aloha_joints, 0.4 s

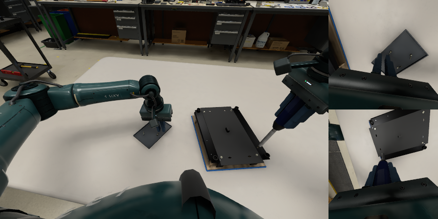R joints 98 60 -79 117 -78 104 -43, 388 -253 994, -1 0 -100, 98 19 -1, 29. L joints 73 34 -85 101 -101 79 -115, 445 86 799, 1 -17 -99, 1 99 -17, 10. Torso joints 324. Base. Head 10 45. Camera 110 14 1254, 70 12 -71, 17 -98 0
[1.271, 0.600, -1.490, 1.765, -1.770, 1.377, -2.003, 0.09, 1.705, 1.052, -1.376, 2.033, -1.361, 1.812, -0.748, 0.26, 0.324, 0.000, 0.000, 0.000, 0.174, 0.785]

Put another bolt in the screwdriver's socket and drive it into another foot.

[1.327, 0.538, -1.556, 1.727, -1.791, 1.492, -2.157, 0.09, 1.663, 1.178, -1.371, 2.061, -1.395, 1.800, -0.924, 0.00, 0.324, 0.000, 0.000, 0.000, 0.174, 0.785]
